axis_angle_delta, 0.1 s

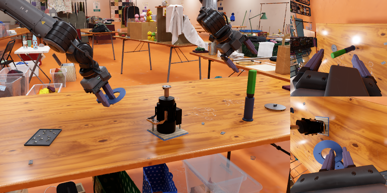R 274 -167 929, -4 49 -87, 27 -84 -48, 26. L 457 349 1049, 25 65 -72, -27 -67 -69, 91. Base. Camera 1160 -602 1236, -79 53 -29, 56 83 -1

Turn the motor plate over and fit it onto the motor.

right position: -0.9 0.6 2.4; rotation: 0.92 0.26 -0.28 8.9; gripper: 0.0
left position: -1.2 -1.2 -0.5; rotation: 0.61 0.21 -0.77 3.9; gripper: 8.7
base: 0.0 0.0 0.0
